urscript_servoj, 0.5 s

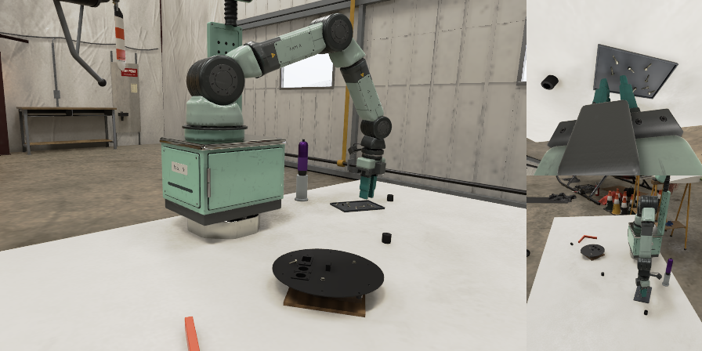R joints -76 62 0 88 7 32 70, 109 494 800, -7 -1 -100, 1 -100 0, 22. Camera 806 -572 1091, -74 65 -19, 66 75 2
servoj([-1.3343, 1.0736, 0.0058, 1.5278, 0.1218, 0.5657, 1.2228])
rq_move(195)

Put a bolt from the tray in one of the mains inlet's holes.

servoj([-1.3362, 1.0819, 0.0083, 1.5203, 0.1223, 0.5645, 1.2223])
